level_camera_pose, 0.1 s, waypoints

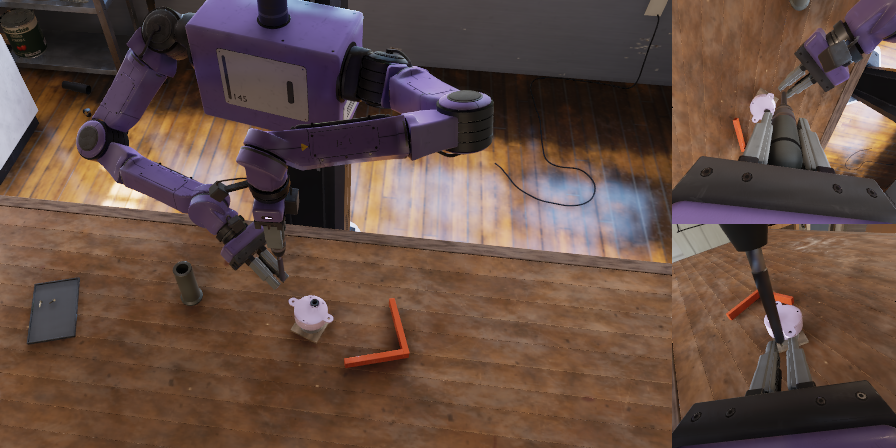R -123 1083 708, 69 43 -59, -65 0 -76, 14. L -113 917 700, 1 100 0, 8 -1 100, 31. Base. Camera 1923, 0 79 62, 100 0 0
R469771427569543441435500424014 L472729425501600500508499600031 B500500500

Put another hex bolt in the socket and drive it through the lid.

R469771427569542441435500424014 L472728425501600500505500600000
